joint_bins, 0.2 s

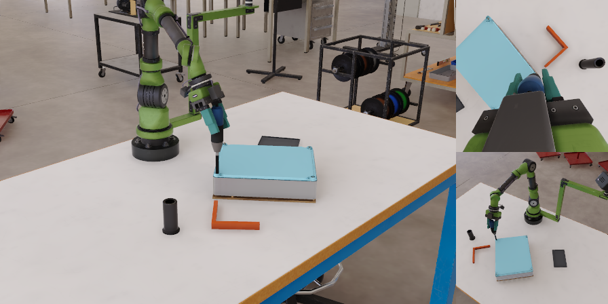R joints 61 2 45 113 3 49 -49, 414 -83 230, 46 8 -89, 18 -98 1, 41. Camera 1523 -1155 803, -65 65 -39, 71 71 0

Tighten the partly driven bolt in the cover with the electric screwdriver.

128 128 128 128 128 128 128 4
